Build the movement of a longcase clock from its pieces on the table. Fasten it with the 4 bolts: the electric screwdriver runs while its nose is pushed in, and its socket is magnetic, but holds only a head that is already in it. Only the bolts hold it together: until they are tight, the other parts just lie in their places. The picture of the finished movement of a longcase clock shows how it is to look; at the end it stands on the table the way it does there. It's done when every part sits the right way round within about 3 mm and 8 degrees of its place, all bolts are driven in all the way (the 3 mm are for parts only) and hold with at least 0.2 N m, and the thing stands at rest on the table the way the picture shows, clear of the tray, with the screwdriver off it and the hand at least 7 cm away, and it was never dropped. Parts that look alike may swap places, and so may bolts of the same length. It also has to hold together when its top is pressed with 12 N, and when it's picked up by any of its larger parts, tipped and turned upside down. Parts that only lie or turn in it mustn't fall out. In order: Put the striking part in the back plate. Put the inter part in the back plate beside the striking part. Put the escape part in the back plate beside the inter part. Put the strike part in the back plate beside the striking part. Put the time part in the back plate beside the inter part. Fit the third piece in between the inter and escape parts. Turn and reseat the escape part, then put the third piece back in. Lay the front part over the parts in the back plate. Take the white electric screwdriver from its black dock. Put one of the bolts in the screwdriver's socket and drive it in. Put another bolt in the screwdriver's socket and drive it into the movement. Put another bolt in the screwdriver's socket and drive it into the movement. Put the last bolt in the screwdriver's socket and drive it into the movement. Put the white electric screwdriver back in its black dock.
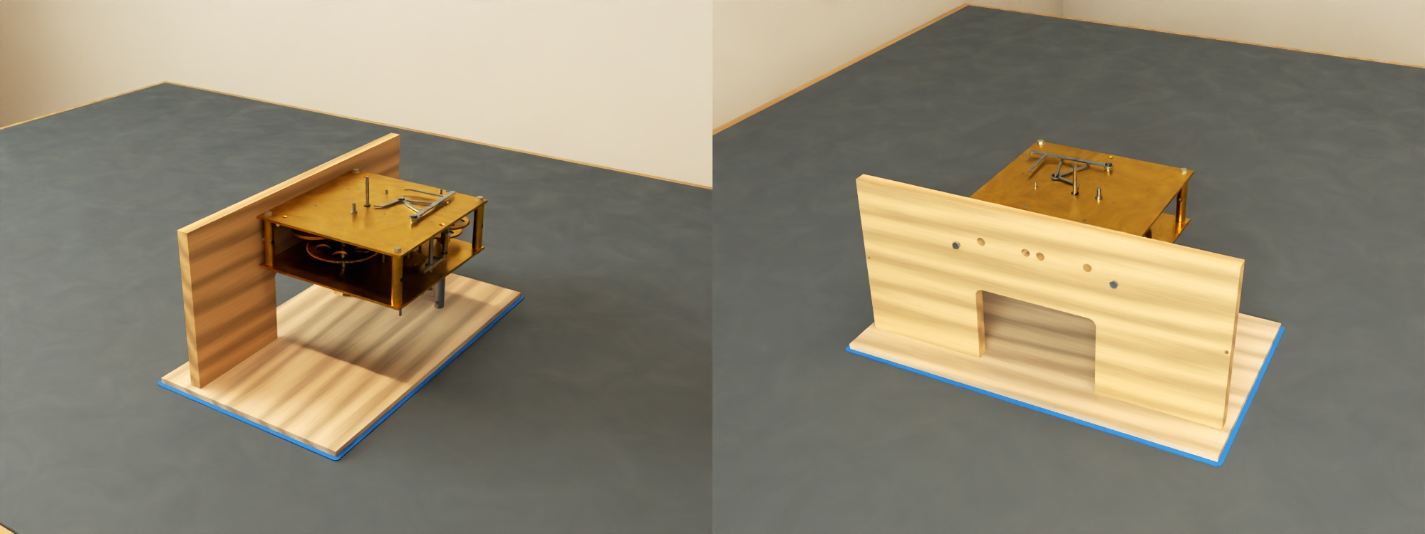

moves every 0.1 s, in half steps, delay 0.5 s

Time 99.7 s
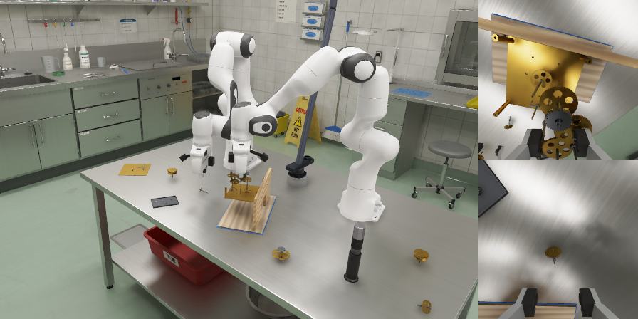C523 R464691659501600500522499597044e494551722 L507666610501600502498502400035e607553613

hold
hold
hold
L500500500
hold
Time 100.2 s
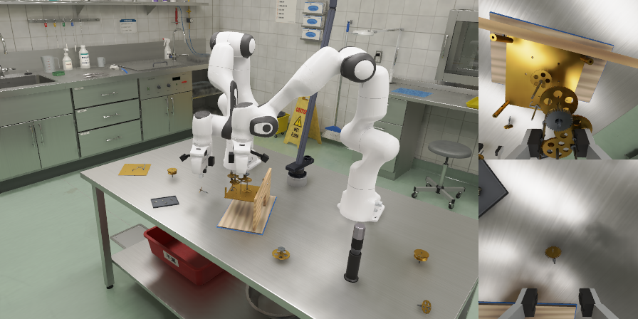C523 R464691659501600500522499597044e494551722 L507667610500600501498501400035e607553613

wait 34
L500506500
L500514500
L500522500
L500526500
L500526500501500502500e485506497
L500526500
L500526500
L500526500500500500500
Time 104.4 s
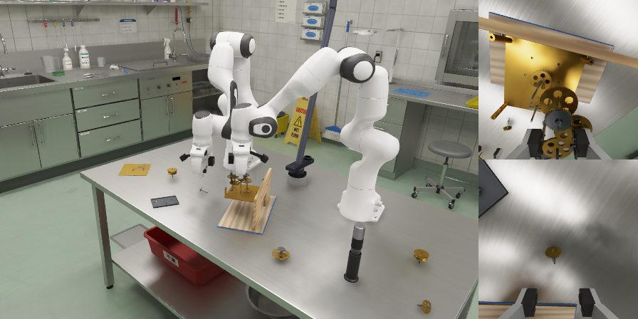C523 R464691659501600500522499597044e494551722 L507668610500600501498501400035e606553612

L500526500
L500526500
L500518500
L500508500
hold
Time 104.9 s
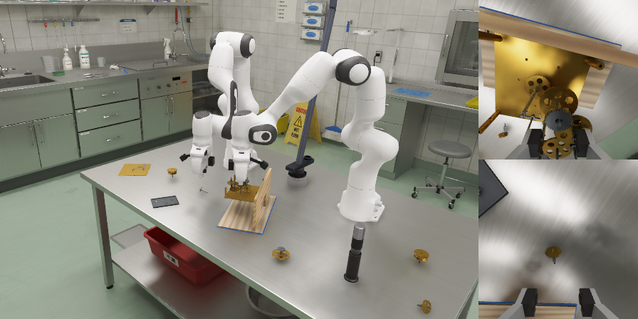C523 R464691659501600500522499597044e494551722 L507675610500600501498501400035e602555610

hold
hold
hold
hold
hold
